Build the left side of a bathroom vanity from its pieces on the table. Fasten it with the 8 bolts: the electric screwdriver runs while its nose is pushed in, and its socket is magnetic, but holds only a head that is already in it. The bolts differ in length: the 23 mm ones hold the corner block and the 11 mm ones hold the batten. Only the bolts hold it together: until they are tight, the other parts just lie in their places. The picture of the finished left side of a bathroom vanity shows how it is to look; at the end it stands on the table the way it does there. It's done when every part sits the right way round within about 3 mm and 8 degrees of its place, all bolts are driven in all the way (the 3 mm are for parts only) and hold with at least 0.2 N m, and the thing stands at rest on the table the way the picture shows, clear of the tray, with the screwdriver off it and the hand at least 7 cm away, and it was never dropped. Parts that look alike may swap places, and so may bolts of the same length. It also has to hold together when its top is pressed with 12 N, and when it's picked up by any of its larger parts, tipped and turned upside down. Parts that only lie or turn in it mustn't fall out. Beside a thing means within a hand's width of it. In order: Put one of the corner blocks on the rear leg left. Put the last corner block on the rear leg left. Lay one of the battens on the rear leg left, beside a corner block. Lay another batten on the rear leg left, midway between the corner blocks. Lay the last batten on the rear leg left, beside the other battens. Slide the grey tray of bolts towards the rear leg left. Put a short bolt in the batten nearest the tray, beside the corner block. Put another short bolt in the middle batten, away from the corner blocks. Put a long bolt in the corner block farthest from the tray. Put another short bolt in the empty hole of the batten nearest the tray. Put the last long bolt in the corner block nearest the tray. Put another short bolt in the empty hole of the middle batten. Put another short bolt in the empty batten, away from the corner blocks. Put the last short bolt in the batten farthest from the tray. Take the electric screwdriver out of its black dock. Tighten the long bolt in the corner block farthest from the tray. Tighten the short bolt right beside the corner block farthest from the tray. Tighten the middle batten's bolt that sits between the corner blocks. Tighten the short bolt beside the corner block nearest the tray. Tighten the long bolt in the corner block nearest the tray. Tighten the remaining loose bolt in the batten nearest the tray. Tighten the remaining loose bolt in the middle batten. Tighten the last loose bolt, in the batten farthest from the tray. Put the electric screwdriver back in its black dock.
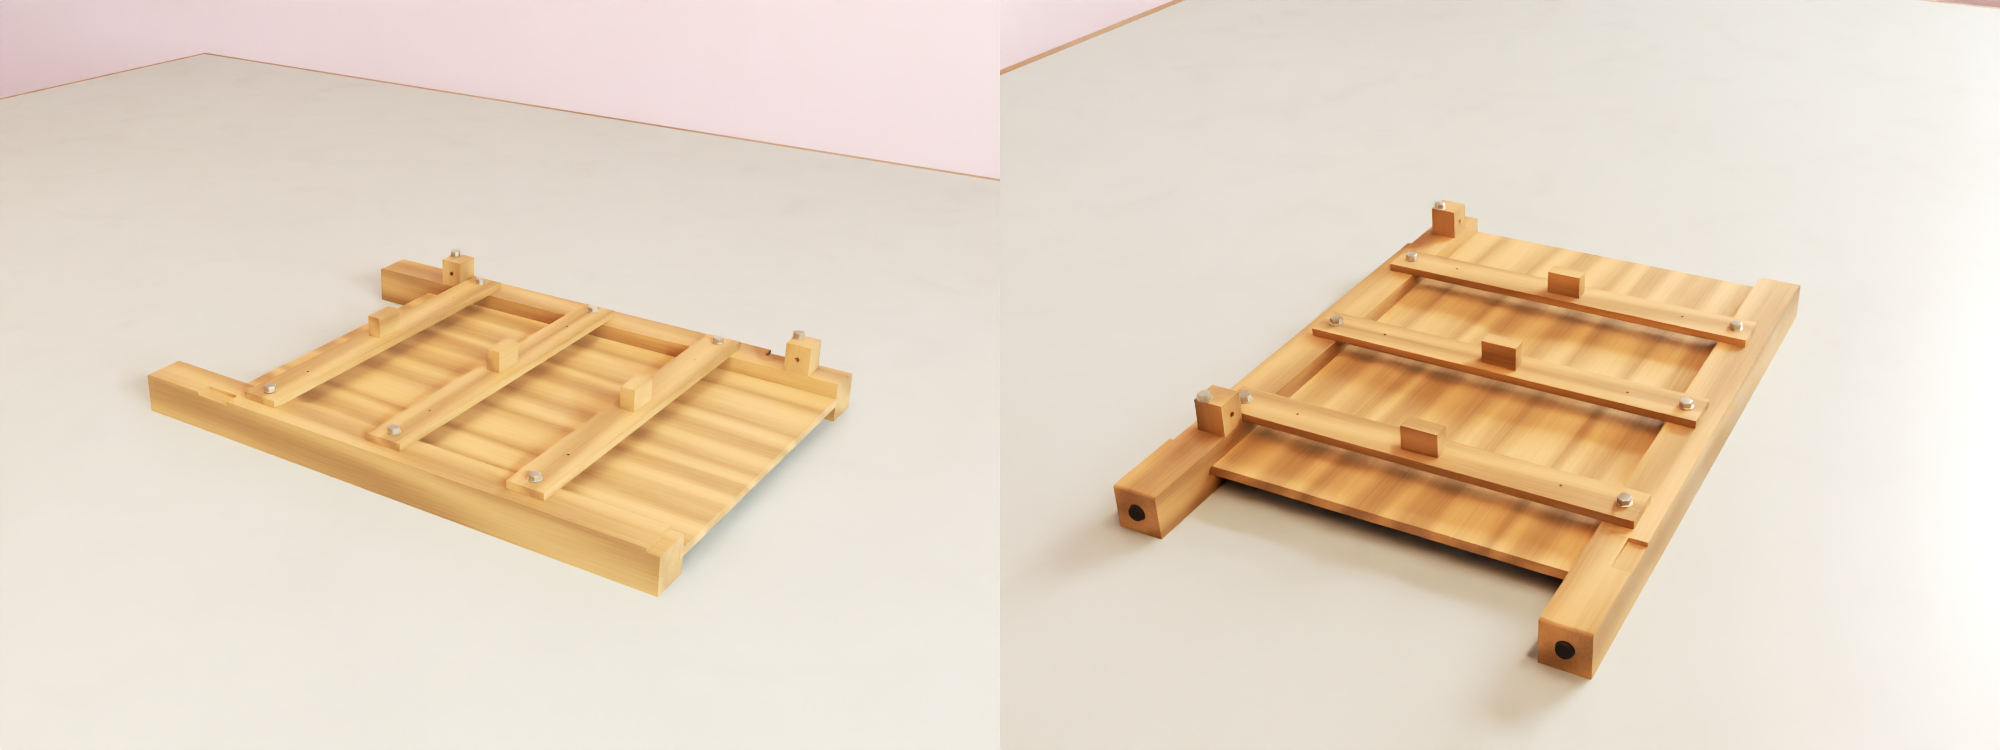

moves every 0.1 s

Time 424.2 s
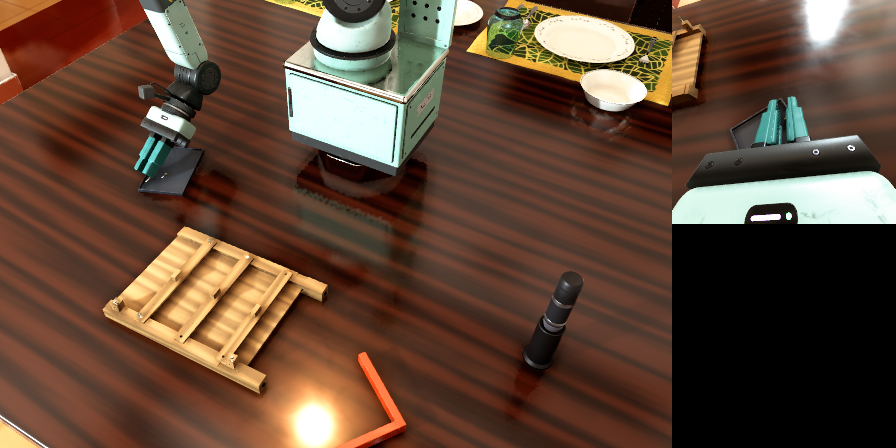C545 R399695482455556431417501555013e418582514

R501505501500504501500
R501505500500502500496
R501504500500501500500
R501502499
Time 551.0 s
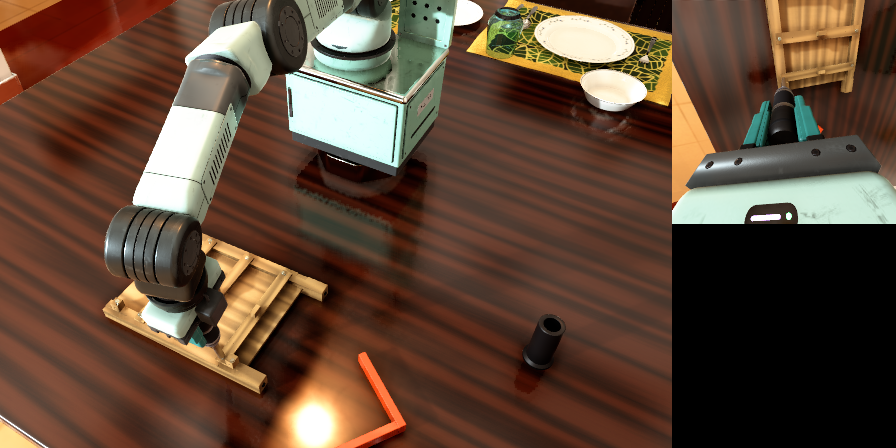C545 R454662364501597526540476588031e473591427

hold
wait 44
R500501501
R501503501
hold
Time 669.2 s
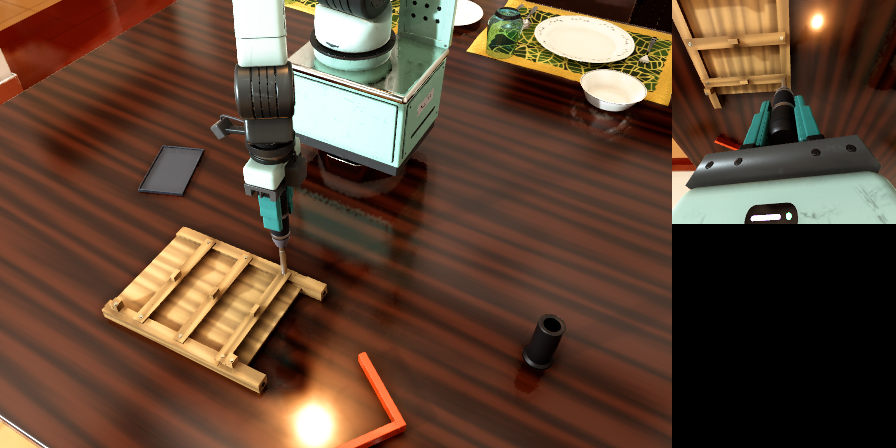C545 R475662415501600500535500594031e475536462

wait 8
R500501500
R501502500
R501503500
R500504500
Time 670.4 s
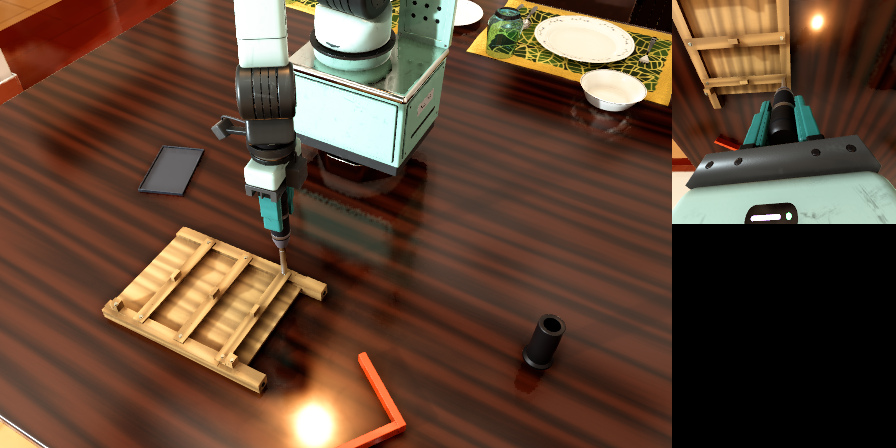C545 R475662415500600500535500594031e476536461

R500504500
R500504500
hold
hold
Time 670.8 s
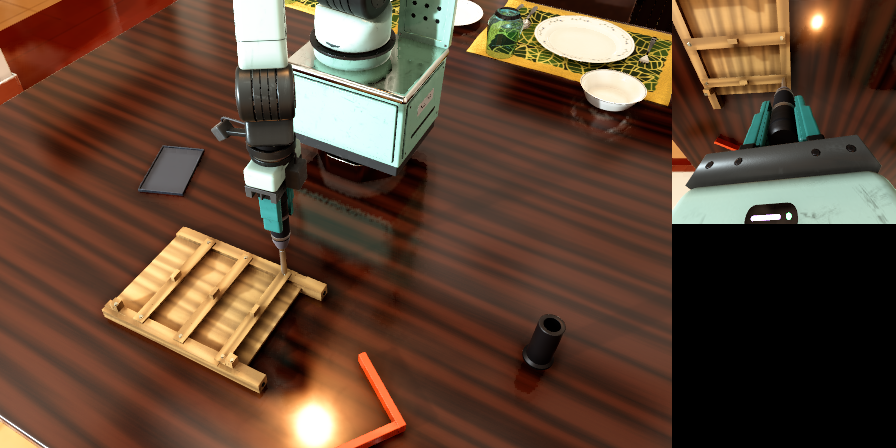C545 R475663415500600500535500594031e475536461

hold
hold
hold
hold
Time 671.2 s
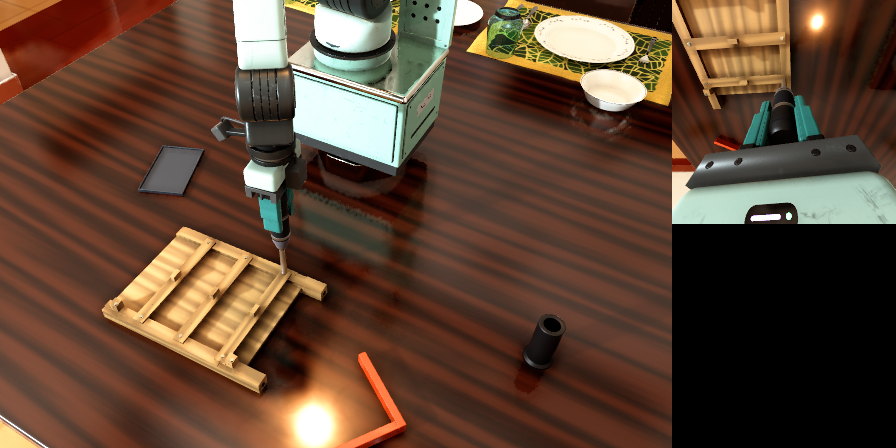C545 R475663415500600500535500594031e475536461

R500504501
hold
hold
hold
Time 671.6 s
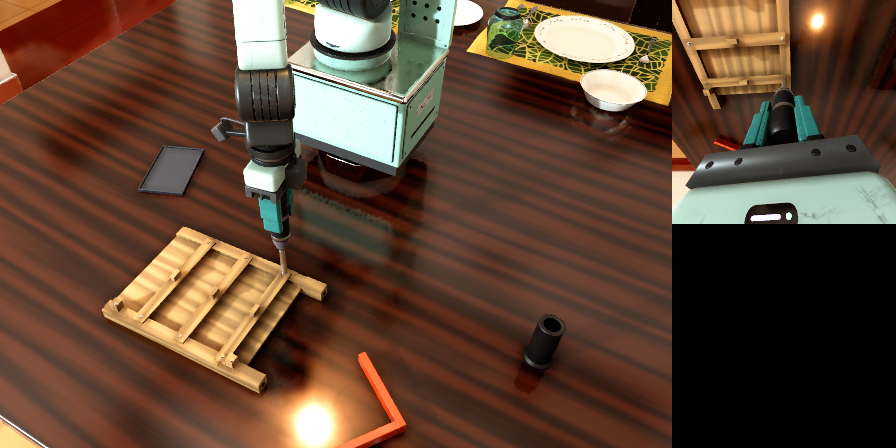C545 R475663415501600499535500594031e475536461

R501503500
hold
hold
hold
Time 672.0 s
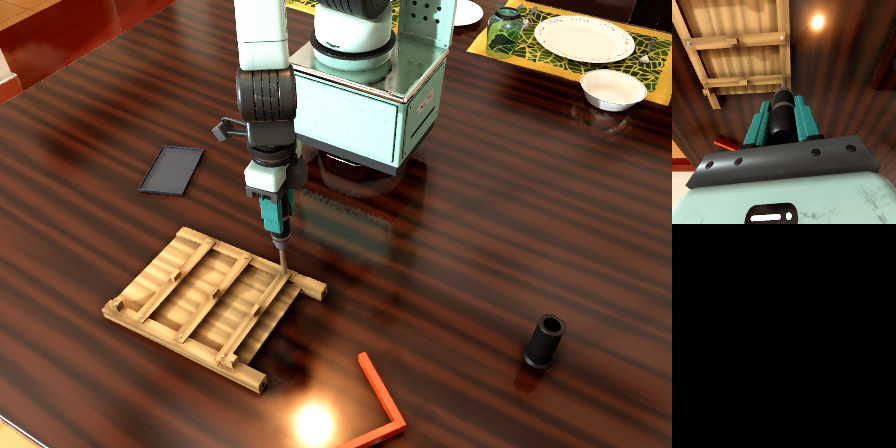C545 R476663415500600500535500594031e476536461

R500503500
hold
hold
hold
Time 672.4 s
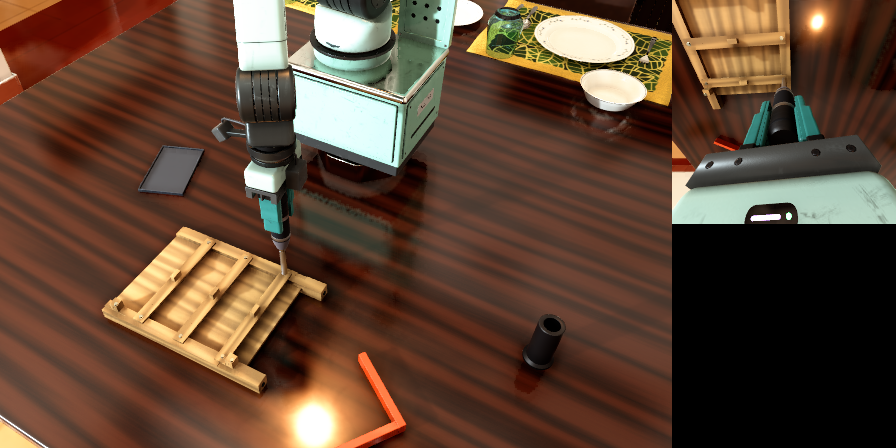C545 R475663415500600500535500594031e475536461

hold
R500504500
hold
hold
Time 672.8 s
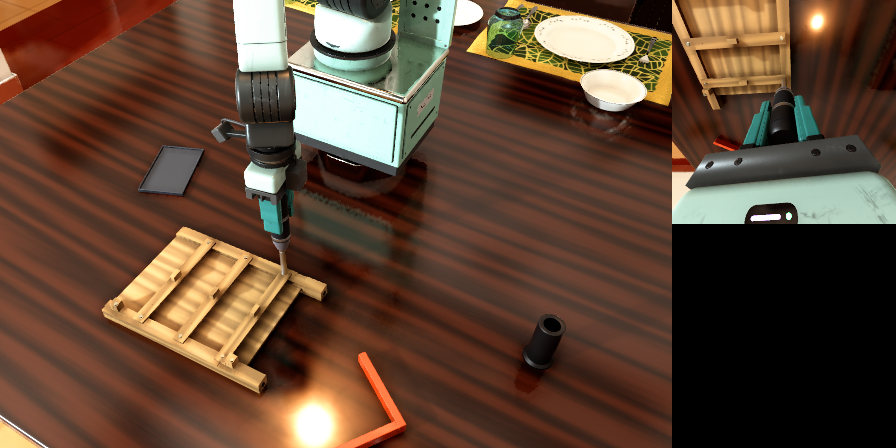C545 R475664415500600500535500594031e475537460

hold
hold
hold
hold
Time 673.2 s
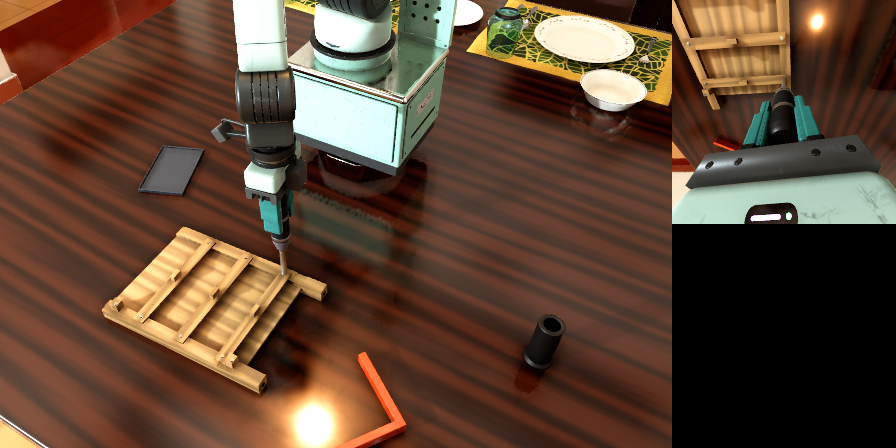C545 R475664415500600500535500594031e475537460

hold
R500503501
hold
hold
